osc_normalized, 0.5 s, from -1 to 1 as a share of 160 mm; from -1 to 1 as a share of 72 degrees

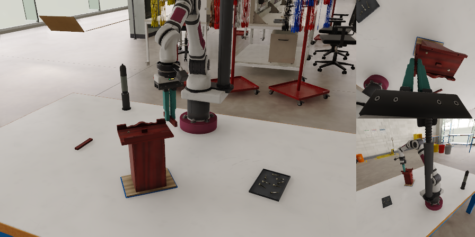R 429 62 236, 0 0 -100, 74 -67 0, 7. Camera 1274 463 649, -83 -37 -41, -40 92 -2

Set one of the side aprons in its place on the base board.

[-0.001, -0.026, -0.148, -0.001, 0.002, -0.073, 0.99]
